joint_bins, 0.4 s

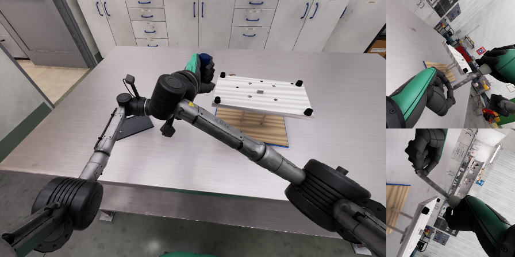R joints 60 2 -62 98 -30 -102 -13, 569 -10 234, 51 -80 -30, 84 54 -1, 0, tips 35 64 103, 20 39 66, 6 37 66, -10 34 63, -22 32 59. L joints 43 12 -5 59 97 -91 5, 540 76 115, -59 -81 -4, -81 58 10, 0, tips 17 -41 105, 19 -54 107, 6 -45 63, -10 -43 56, -22 -42 51. Torso joints 206. Base. Head 7 39. Camera 158 10 491, 65 9 -75, 11 -99 -2

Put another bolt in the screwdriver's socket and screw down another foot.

135 118 127 113 127 109 133 0 128 128 128 128 128 128 128 128 128 128 128 128 128 128 128 128 128 128 129 128 128 129 0 128 128 128 128 128 128 128 128 128 128 128 128 128 128 128 127 128 128 128 128 128
